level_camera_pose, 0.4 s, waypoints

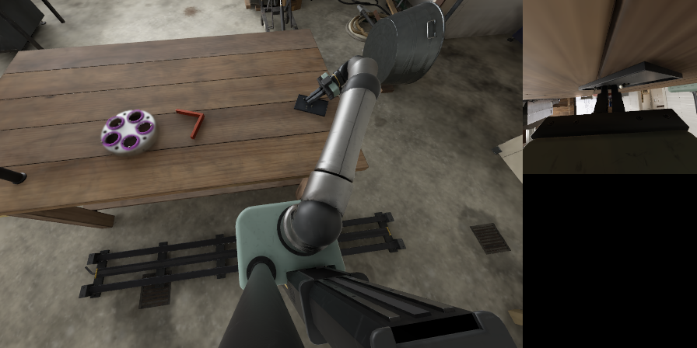R 228 614 654, -79 53 -31, 36 0 -93, 6. Base. Camera 632, 0 91 40, 100 0 0
R557653414421553469536500407006 B500500500

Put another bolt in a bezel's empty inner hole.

R557653414421553469536499407000
